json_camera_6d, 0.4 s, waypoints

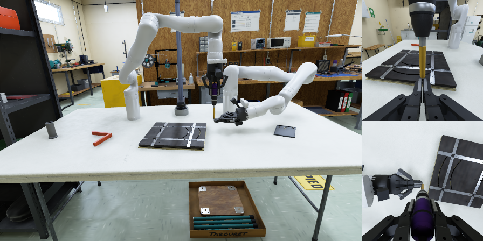R 170 -150 1022, 4 94 33, -100 5 -2, 31. L 201 -3 1072, -96 25 10, 1 -33 94, 2. Camera 430, -4 -94 -33
{"right": {"position": [0.170, -0.150, 1.022], "rotation": [0.035, 0.325, -0.945, -0.999, 0.051, -0.020], "gripper": 0.031}, "left": {"position": [0.201, -0.003, 1.072], "rotation": [-0.266, -0.911, -0.315, 0.011, -0.330, 0.944], "gripper": 0.002}}

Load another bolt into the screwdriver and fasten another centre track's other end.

{"right": {"position": [0.170, -0.151, 1.022], "rotation": [0.165, 0.315, -0.935, -0.985, 0.091, -0.144], "gripper": 0.021}, "left": {"position": [0.201, -0.004, 1.072], "rotation": [-0.262, -0.912, -0.315, 0.011, -0.330, 0.944], "gripper": 0.000}}
